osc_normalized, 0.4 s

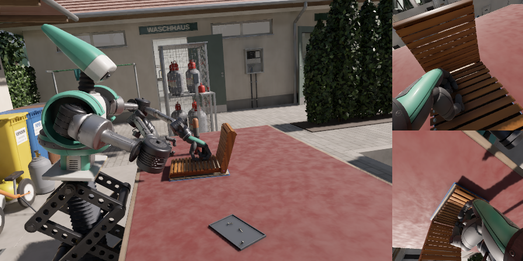R 401 11 140, 95 -11 -28, -24 29 -93, 13, tips 18 27 107, 17 67 108, 6 43 74, -10 40 66, -21 39 59. L 516 90 35, -6 -37 -93, -100 9 3, 5, tips 17 -33 107, 18 -62 108, 6 -44 74, -10 -40 66, -21 -39 60. Base. Camera 359 -1144 481, 12 97 -22, 99 -14 -9

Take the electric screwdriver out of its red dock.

[0.000, 0.000, 0.000, 0.000, 0.000, 0.000, 0.73, 0.000, 0.000, 0.000, 0.000, 0.000, 0.000, 0.000, 0.000, 0.000, 0.000, 0.000, 0.000, 0.000, 0.000, 0.000, 0.004, 0.002, 0.107, 0.000, 0.000, 0.000, 0.89, 0.000, 0.000, 0.000, 0.000, 0.000, 0.000, 0.000, 0.000, 0.000, 0.000, 0.000, 0.000, 0.000, 0.000, 0.000, 0.000, 0.000, 0.000]
